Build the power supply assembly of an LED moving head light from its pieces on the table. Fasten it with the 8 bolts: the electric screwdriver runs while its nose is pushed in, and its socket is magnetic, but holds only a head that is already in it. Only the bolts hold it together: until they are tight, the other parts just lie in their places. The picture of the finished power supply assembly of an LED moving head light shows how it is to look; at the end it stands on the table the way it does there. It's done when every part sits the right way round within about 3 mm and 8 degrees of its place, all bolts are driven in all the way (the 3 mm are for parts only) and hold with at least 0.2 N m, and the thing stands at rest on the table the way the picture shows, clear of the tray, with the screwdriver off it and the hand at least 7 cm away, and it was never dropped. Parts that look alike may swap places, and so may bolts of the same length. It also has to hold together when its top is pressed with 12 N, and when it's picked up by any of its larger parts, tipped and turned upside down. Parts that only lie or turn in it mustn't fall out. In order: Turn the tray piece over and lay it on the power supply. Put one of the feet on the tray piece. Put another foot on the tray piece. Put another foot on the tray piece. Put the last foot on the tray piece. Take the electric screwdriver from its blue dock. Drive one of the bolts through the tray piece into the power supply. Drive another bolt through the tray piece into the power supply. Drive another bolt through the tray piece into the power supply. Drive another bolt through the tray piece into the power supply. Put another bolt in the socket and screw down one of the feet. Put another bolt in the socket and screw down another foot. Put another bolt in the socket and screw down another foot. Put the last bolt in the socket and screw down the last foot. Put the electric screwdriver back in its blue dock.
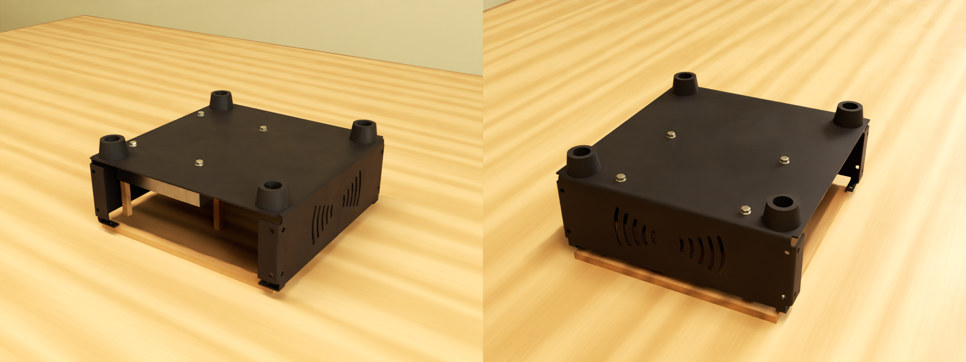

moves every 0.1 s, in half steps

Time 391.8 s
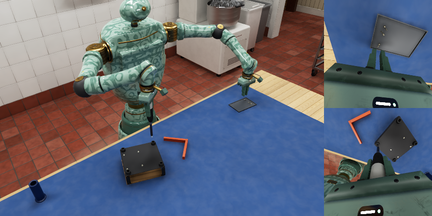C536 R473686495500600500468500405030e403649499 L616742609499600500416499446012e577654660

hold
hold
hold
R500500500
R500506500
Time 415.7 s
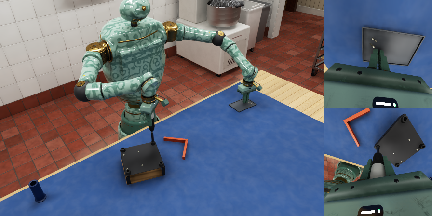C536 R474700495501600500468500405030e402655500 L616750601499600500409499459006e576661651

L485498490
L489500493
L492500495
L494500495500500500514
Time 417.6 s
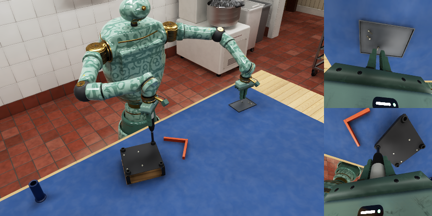C536 R474700495501600500468500405030e402655500 L611743602499600500409499459011e576657658

L497492506
hold
hold
hold
L500500500
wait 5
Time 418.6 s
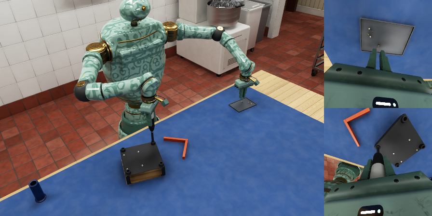C536 R474700495501600500468500405030e402655500 L611742603499600500409499459011e576657659

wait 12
L500500500
L500504500
L500508500
L500516500
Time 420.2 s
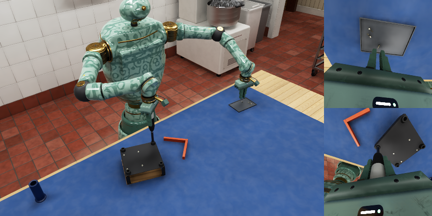C536 R474700495501600500468500405030e402655500 L611743603499600500409499459011e576657659

L500522500
L500528500
L502528502
L500522502
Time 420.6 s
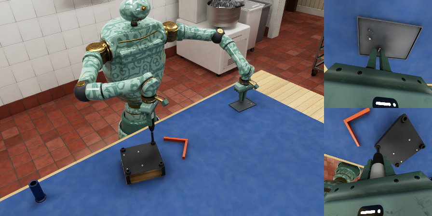C536 R474700495501600500468500405030e402655500 L611749604499600500409499459011e576660657

L500512500
hold
hold
L500502498500500500489
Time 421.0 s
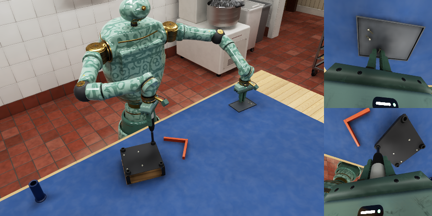C536 R474700495501600500468500405030e402655500 L611750604499600500409499459006e576661657

hold
hold
hold
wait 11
R500508500 L500498498
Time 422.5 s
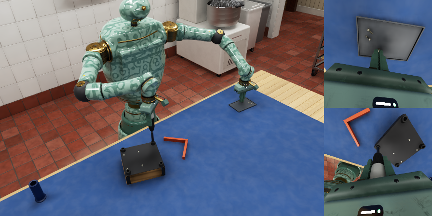C536 R474700495501600500468500405030e402655500 L611750604499600500409499459002e576661656

R500502500 L498492498
R500490502 L498478498
R500470504 L494460497e503476514
R507454511500496500500 L483448490494500497500
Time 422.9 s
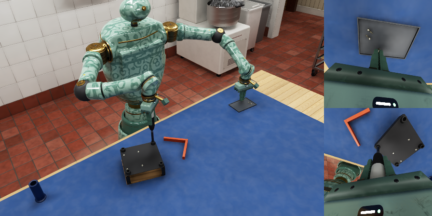C536 R474698495500600500468500405030e403653499 L611746603499600500409499459002e576658658

R523440527500490500500 L460446476486500495500
R542444545500482500500 L440454461479502492500
R556460560500476500500 L425468448473502491500
R565474567500472500500 L418478441467500488500
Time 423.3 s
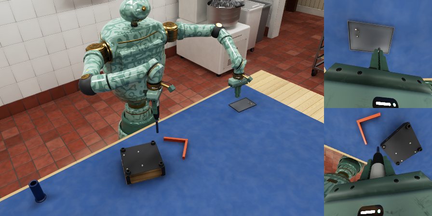C536 R482687503500600500480500402030e411646500 L599736595506599486408499460002e575654667

R567480571500470500500 L416484441463500486500
R567480573500468498500 L414484441459502486500
R567482571500466498500 L412484438457502483500e495506512
R567482569500466500500 L414484439457502483500
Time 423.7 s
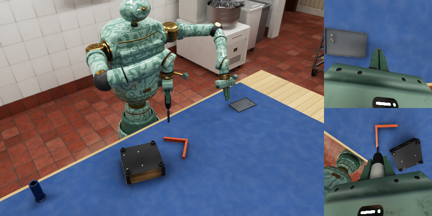C536 R497683519500600500503500400030e427644504 L582733582516590459408499460002e574655672

R567482569500466500500 L412482438456502483500
R567482569500468498500 L412482438454502481500
R565480569500472498500 L412480438454502481500
R558482562500476498500 L412478440454502481500
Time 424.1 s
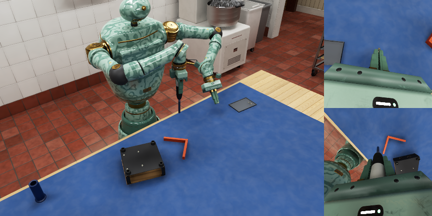C536 R511680533500600500526500403030e444641512 L563729569526570433408498462002e574662668

R549486553500482498500 L414478443454502481500
R538488542500488498500 L412476442456500481500
R523492527 L412476442459500484500
R512494515500498500500 L413476445461500484500e467584434
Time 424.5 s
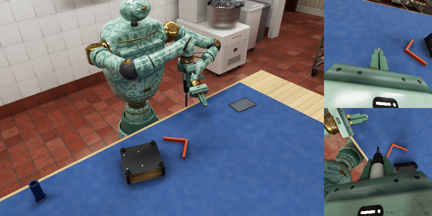C536 R519678543500600500535500407030e453640519 L545724557533542415407498463002e570679658

R505496507500498500500 L415480447465500484500
L419482451471500487500
L432486461479500490500
R498498500 L447488470486500495500
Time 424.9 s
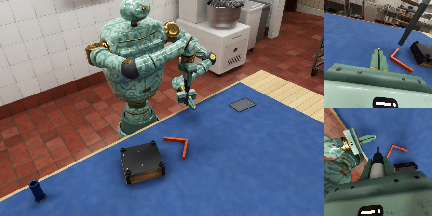C536 R520677543500600500536500407030e454640519 L528720547536520409407499463002e561694645

L466492480492500497500
L481494490494500497500
L492498497
L496500500
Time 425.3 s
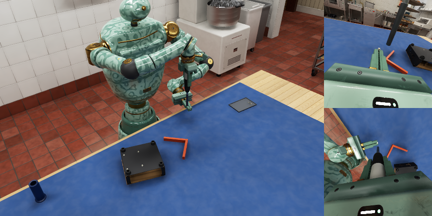C536 R520678543500600500536500407030e454640519 L524719544536515408407499463002e558698641

hold
hold
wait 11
R500498502
R504498502
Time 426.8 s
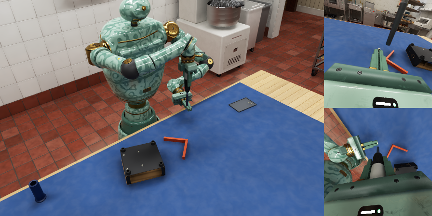C536 R520678543500600500536500407030e454640519 L523719544536515408407499463002e558698641

R510500505
R515502508
R517506508
R514510505
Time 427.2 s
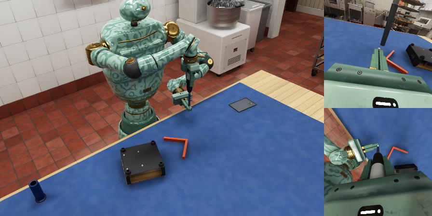C536 R524679545500600500536500407030e457641522 L523719544536515408407499463002e557698641

R508508503
hold
hold
R498498502
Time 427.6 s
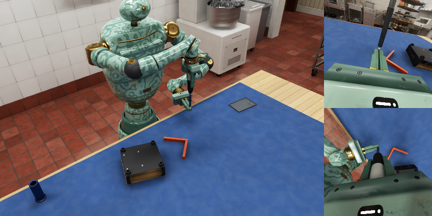C536 R524680545500600500536500407030e457642522 L523719544536515408407499463002e557698641

hold
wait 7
R500498502
R500502502
R500504502
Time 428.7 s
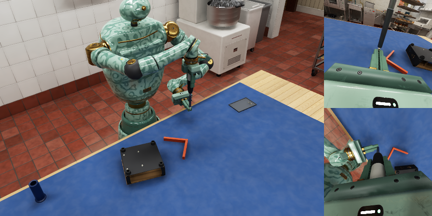C536 R524681545500600500536500407030e457642522 L523719544536515408407499463002e558698641

R498506502
R498508500
R500510500
R500512500
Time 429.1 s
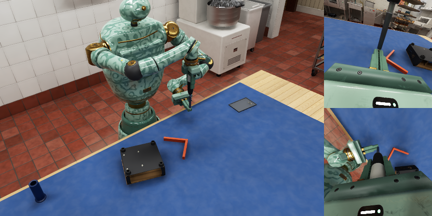C536 R524682545500600500536500407030e457644522 L523719544536516408407499463002e558698641

R498514502
hold
hold
R500502502
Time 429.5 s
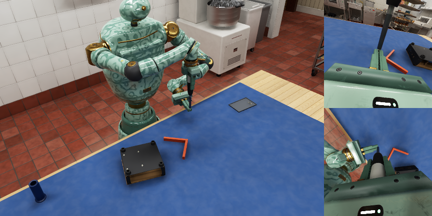C536 R524683545501600499536499407030e457644522 L523719544536516408407499463002e558698641

R500496502
L500494500
hold
hold
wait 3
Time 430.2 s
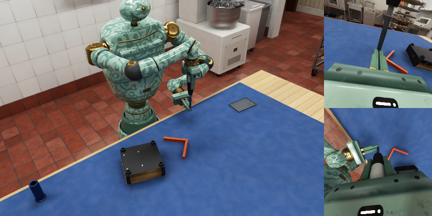C536 R524683545501600499536499407030e457644522 L523719544536515408407499463002e558698641

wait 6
L500498500498500500500
L500498500494500497500
L500498500490500495500
L500498498486500495500
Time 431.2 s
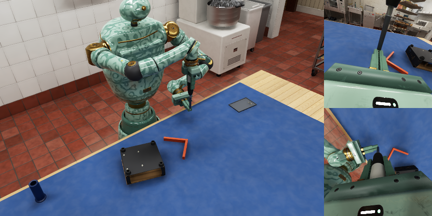C536 R525683545501600499536499407030e457644522 L524719544536510407407499463002e557699642

L500498498485500494500
R498498502 L500498500485500494500
L500498500488500495500
hold
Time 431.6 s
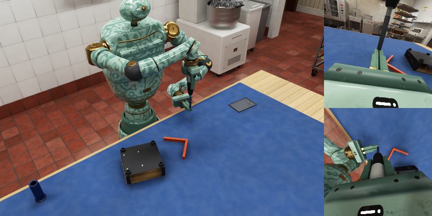C536 R524683545501600500536499407030e457644522 L524719544536499407407499464002e556700642

L500500500498500500500
hold
hold
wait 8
L498500500500500500514
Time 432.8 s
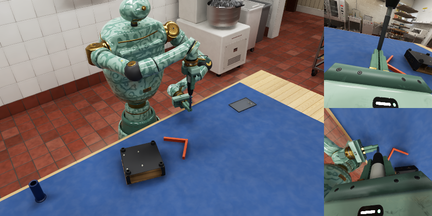C536 R524683545501600500536499407030e457644522 L524719544536499407407499464002e556700642

R498496502 L498500500500500500513e503496494
R500494502
R500494500 L500498502
hold
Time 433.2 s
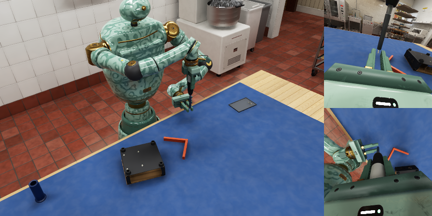C536 R524683545500600500536500407030e457644522 L524719543536499407407499464015e556700641

hold
R500494500
R500484500
R500476502
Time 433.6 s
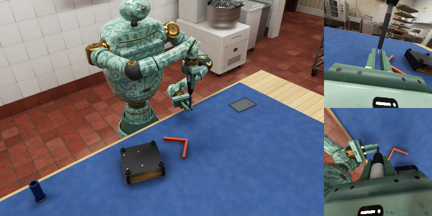C536 R525682545500600500536500407030e457643522 L524719544536499407407499464015e556700641

R498474502
R498478502
hold
hold
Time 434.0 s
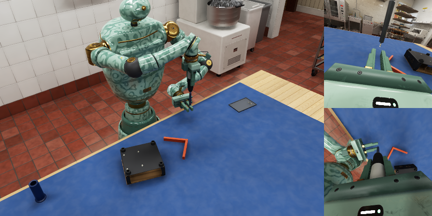C536 R524678545500600500536500407030e458640523 L524719544536499407407499464015e556700641

hold
hold
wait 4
R500496500
hold
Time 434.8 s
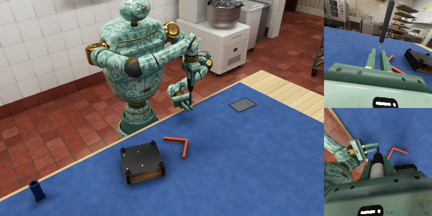C536 R525678545500600500536500407030e458640523 L524719544536499407407499464015e556700641

hold
hold
hold
hold
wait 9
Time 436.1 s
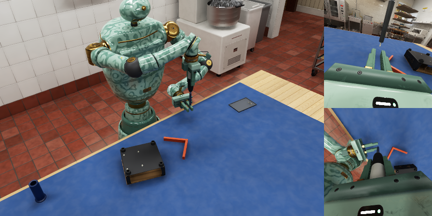C536 R525678545500600500536500407030e458640523 L524719544536499407407499464015e556700641

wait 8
R498498500 L498498502500500498503
R493498491500502500500 L495498510
R488498479500506500500 L498500520500500504497
R480498462500512500500 L512504535501500514500
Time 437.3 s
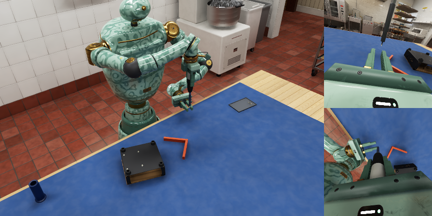C536 R523678543500600500535500406030e456640521 L523719546536499407407499464018e556700643

R472498445500520500500 L532506544499500528500
R464498426500530500500 L559510546501496550500
R457500413500536500500 L578514542501494568506
R454500405500544500500 L588516539501488585500e539434570
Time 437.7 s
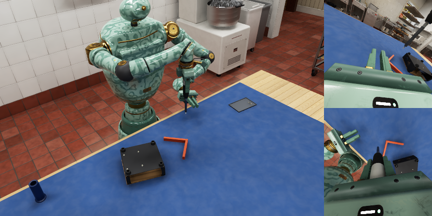C536 R516678527501600500515500401030e447640514 L535721555536512408414468462014e562693656

R454498405500550500500 L591516538502482593500
R452498404500554500500 L587516537504476595500
R452498404498554500500 L582516539504468595500
R452498402498556500500 L577514536504462593500
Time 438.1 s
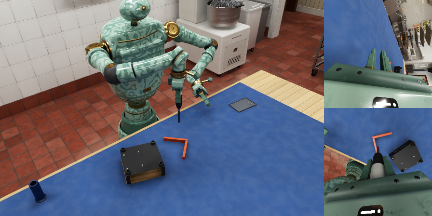C536 R506678507501600500477500403030e435639507 L554725563534539414462422450014e568678669

R454498405500556502500 L573514536505456589500
R452500404500556502500 L571514534507452585500
R452500406498554500500 L571514534509446583500
R452502404498550500500 L571512536510440579500
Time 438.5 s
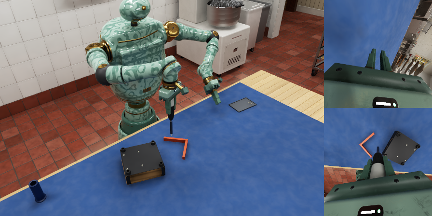C536 R496679486500600500439500421030e427638504 L570728570529563428534423446014e570668675

R454502403500546500500 L568512537512436576500
R456502405500540500500 L568514537515432572500
R459506413498534500500 L568512537515426566500e509480487
R467518432498524500500 L570512538518422562500
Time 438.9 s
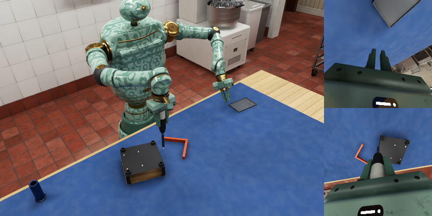C536 R487680465500600500418500443030e426638504 L585731577522582448588460474014e572662675

R477524453498514500500 L564510537518426554500
R488518479 L551508530516438540500
R498510496 L542504524515450528500
R500508502 L538504524514456524500
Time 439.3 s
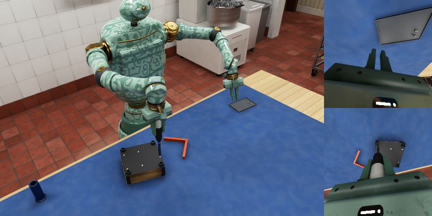C536 R484685459500600499414500448030e427641504 L597733584514593466598491516014e573662670

R500506502500500500500 L538504522512458521500
R500502502 L540504522514456518500
L542502523514456516500
R500498502 L544502525514456516500
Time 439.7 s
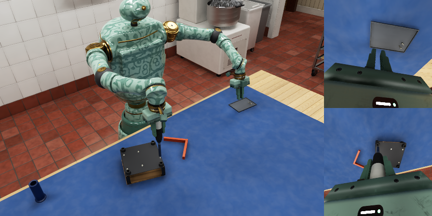C536 R484686459500600499414500448030e427641504 L606734589509597479589502546014e574663665

L549506527516454516500
L565510533521444514500
L575516536521440514500
L563524531517454510500
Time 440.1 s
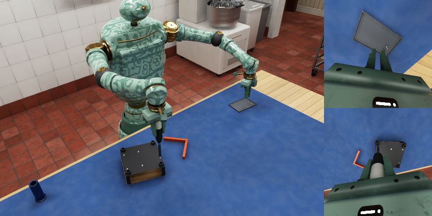C536 R484686459500600499414500448030e427641504 L619736595502600495564503577014e575664654

L544528521512472503500
L521526512506488499500
L508520505502496498500
L502510502
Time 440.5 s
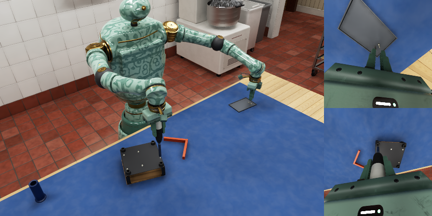C536 R484686459500600500414500448030e427641504 L624742598500600501553500585014e575667647

hold
hold
hold
hold
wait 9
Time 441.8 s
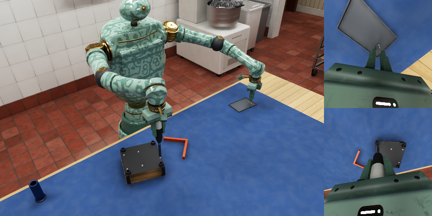C536 R484686459500600500414500448030e427641504 L625742598500600501553499585014e575667647

hold
hold
hold
hold
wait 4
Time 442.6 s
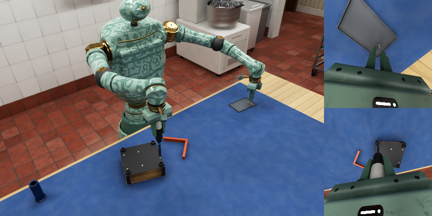C536 R484686459500600500414500448030e427641504 L625742598500600501553499585014e575667647

hold
hold
hold
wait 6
R500498502
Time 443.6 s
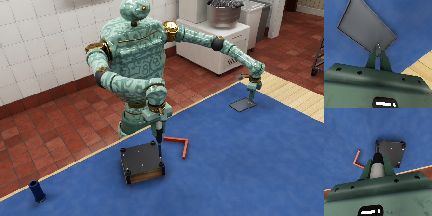C536 R484686459500600500414500448030e427641504 L625742598500600501553499585014e575667647

R500502502
R500508500
R500514498
R500522500
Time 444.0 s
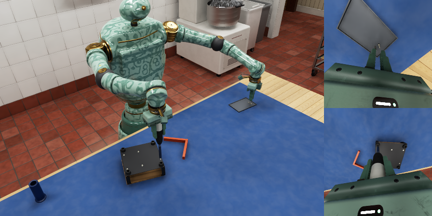C536 R484689459500600500414500448030e427642504 L625742598500600501553499585014e575667647

R500528500
R500528500
R500524502
R500516502
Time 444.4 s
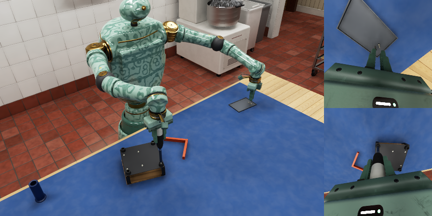C536 R484695459500600499414500448030e427646504 L625742598500600501553499585014e575667647

R500510502
R500506500
R498504500
R498504500
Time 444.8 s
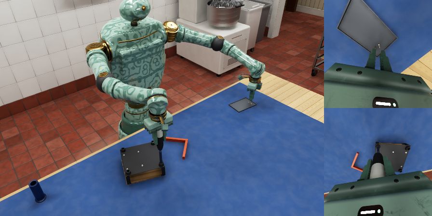C536 R484697459500600500414500448030e427647504 L625742598500600501553499585014e575667647

R498502500
hold
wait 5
R498498502
R498502502
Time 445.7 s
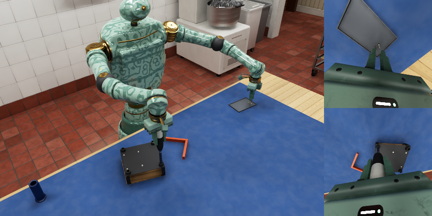C536 R484698458500600499414500448030e427648504 L625742598500600501553499585014e575667647

R500506502
R498508502
hold
hold
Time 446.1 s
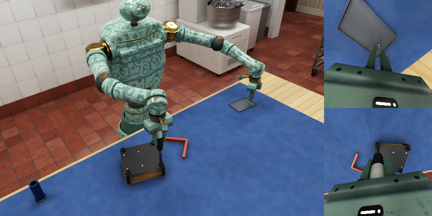C536 R484698459500600499414500448030e427648503 L625742598500600501553500585014e575667647

hold
R498506500
hold
R500506500
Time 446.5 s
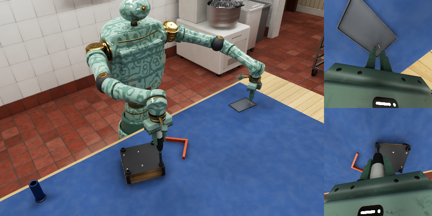C536 R484698459501600500414500448030e427648503 L625742598500600501553500585014e575667647

hold
R500508500
R498508502
R498506502
